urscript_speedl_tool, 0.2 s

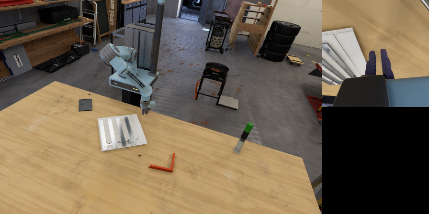R -16 881 1124, 0 100 0, 92 0 40, 12. Base. Camera 1691, 7 58 81, 99 -12 0

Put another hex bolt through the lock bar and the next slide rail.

speedl(in_tool([0.000, 0.000, 0.000, 0.00, 0.00, 0.00]), a=5)
rq_move(214)
set_base([0.000, -0.216, 0.00])
